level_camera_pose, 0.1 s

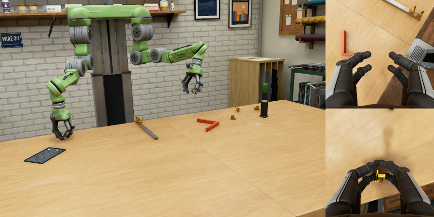R -518 464 1344, 0 100 4, -100 0 7, 0, tips 19 -6 146, 18 4 146, -18 18 146, -18 -15 146. L 145 311 1603, -27 91 -33, -77 0 63, 40, tips 18 28 146, 18 -28 146, -18 -28 146, -18 28 146. Base. Camera 1242, -1 25 97, 100 5 0
R370616586500600504400500507000t500500500i500500500m500500500r500500500 L536578651473591467423500563040t500500500i500500500m500500500r500500500 B500500500

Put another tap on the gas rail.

R370611585501600501400501506000t500515492i500476486m500477490r500523489
